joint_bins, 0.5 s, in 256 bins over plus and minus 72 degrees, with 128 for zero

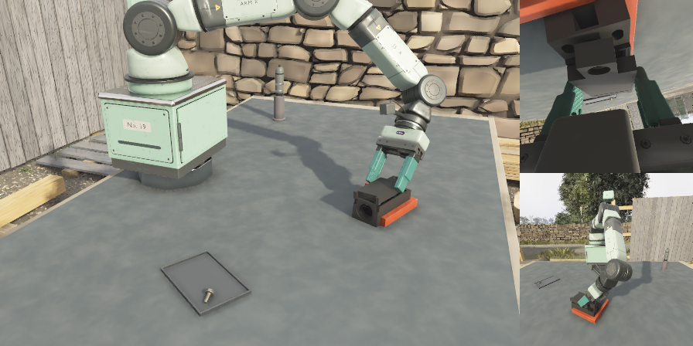R joints -21 74 -10 63 -26 71 -34, 542 -3 72, -21 -64 -74, 91 -40 9, 60. Camera 638 -919 476, -36 84 -40, 92 39 -1

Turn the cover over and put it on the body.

132 132 131 119 130 137 119 136
